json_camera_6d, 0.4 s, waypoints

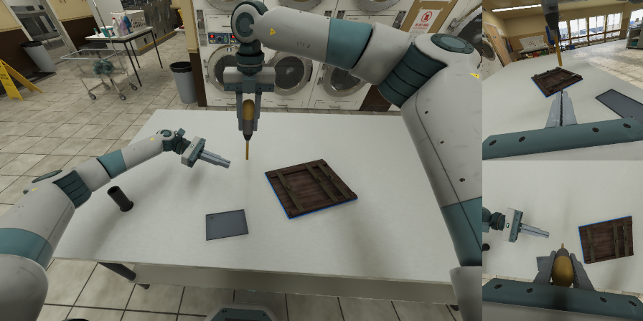R 22 -110 557, 0 72 69, 100 4 -4, 35. L -58 14 713, 93 37 4, -24 69 -69, 2. Base. Camera 619, 0 -72 -70
{"right": {"position": [0.022, -0.110, 0.557], "rotation": [0.057, -0.689, 0.723, 0.998, 0.037, -0.043], "gripper": 0.035}, "left": {"position": [-0.058, 0.014, 0.713], "rotation": [0.281, -0.628, -0.726, -0.237, 0.687, -0.687], "gripper": 0.002}, "base": [0.000, 0.000, 0.000]}

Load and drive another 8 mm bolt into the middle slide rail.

{"right": {"position": [-0.043, -0.123, 0.570], "rotation": [0.056, -0.695, 0.717, 0.998, 0.039, -0.040], "gripper": 0.025}, "left": {"position": [-0.058, 0.012, 0.712], "rotation": [0.256, -0.649, -0.716, -0.236, 0.677, -0.697], "gripper": 0.000}, "base": [0.000, 0.000, 0.000]}
